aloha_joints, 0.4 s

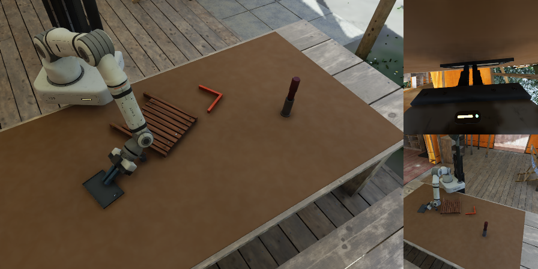R joints -51 61 100 -73 63 -21, 529 269 778, 60 -62 -51, 72 70 0, 7. Torso joints 495. Base. Camera 1133 662 1849, -62 -2 -78, -4 100 1
[-0.883, 1.060, 1.743, -1.280, 1.104, -0.374, 0.07, 0.495, 0.000, 0.000, 0.000]

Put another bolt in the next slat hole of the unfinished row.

[-0.883, 1.056, 1.745, -1.280, 1.104, -0.376, 0.00, 0.495, 0.000, 0.000, 0.000]
